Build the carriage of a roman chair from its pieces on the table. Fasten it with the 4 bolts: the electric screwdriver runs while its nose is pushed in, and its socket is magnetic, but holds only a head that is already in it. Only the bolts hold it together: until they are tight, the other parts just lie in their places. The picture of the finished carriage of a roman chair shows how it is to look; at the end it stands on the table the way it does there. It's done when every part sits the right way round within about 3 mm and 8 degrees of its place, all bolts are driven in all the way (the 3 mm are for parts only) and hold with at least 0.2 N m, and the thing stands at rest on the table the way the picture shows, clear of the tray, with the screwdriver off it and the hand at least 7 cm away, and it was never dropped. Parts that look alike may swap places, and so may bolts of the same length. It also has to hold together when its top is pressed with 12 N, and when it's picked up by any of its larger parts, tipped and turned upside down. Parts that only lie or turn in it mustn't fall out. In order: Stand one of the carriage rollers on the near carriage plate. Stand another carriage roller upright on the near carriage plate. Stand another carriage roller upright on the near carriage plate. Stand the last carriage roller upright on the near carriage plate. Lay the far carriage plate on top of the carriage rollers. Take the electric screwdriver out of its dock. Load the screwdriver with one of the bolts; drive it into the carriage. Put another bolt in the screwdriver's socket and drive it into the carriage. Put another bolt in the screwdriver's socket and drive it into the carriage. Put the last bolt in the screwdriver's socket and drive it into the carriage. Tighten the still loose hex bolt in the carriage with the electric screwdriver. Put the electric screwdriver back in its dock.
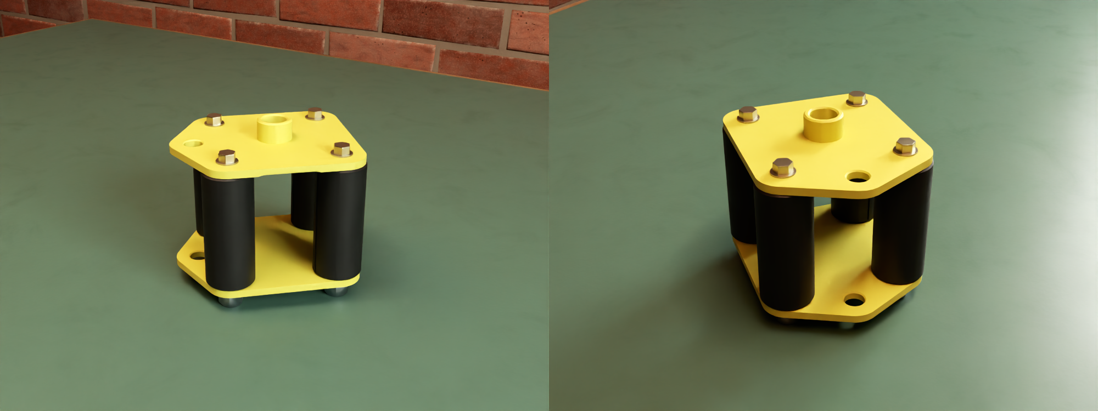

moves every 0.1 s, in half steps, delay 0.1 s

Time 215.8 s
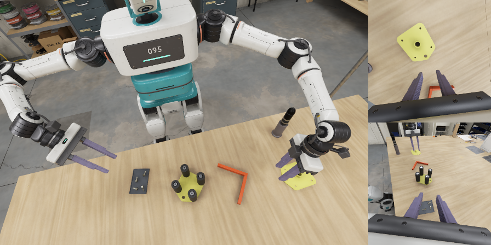C556 R423647305568570479469501405044e329599378 L581687305478597489486486402044e590610386

L596514505512520469500
L581510503509516475500
L559508501507512482500
L532504502506506489500
L510502499502502496500
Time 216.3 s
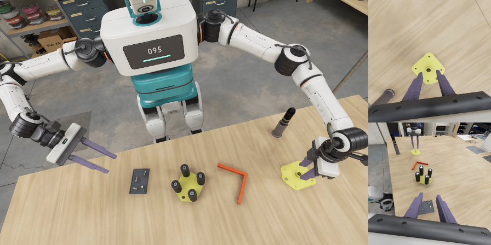C556 R423647305568570479469501405044e329599378 L603690306499600500469500405044e583609376

hold
hold
hold
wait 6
L500516500
L500532503
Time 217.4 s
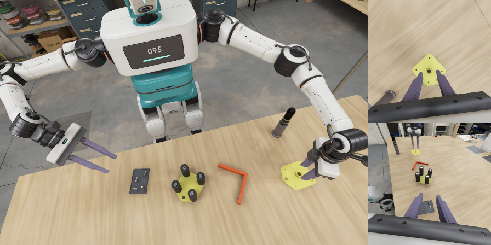C556 R423647305568570479469501405044e329599378 L603691306500600500469500405044e583609376

L498540504
L501538504
L500534503
L500530500499500499500
L500520500
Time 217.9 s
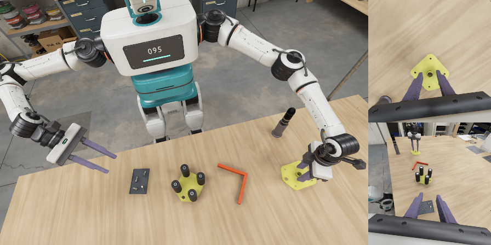C556 R423647305568570479469501405044e329599378 L603701306500600500469500405044e581615375

hold
hold
L500500500500500500460
L501500501500500500460
L500500500500500500460
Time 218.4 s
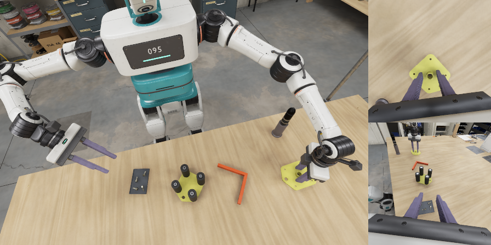C556 R423647305568570479469501405044e329599378 L603703306500600499469499405030e581615375

L500500500500500500470
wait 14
L500488500
L500466500
L494440497500498500500
L484418498500496500500
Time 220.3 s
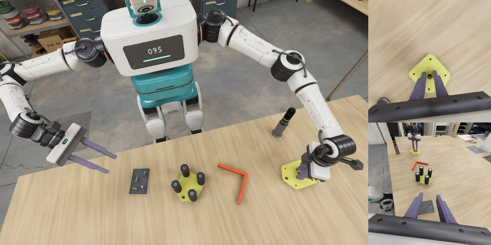C556 R423647305568570479469501405044e329599378 L603698307500600500469500405024e583612377

L475408499500494500500
L466404499500492500500
L452408499500490503500
L438416499500488503500
L424432501500484500500
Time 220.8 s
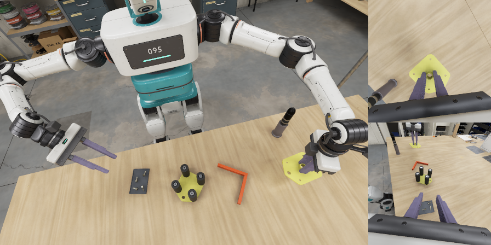C556 R423647305568570479469501405044e329599378 L594675306500600499477499403024e588602381

L411454502500480500500
L404474504501478501500
L401488501501476501500
L397494499501476501500
L397496502500478503500
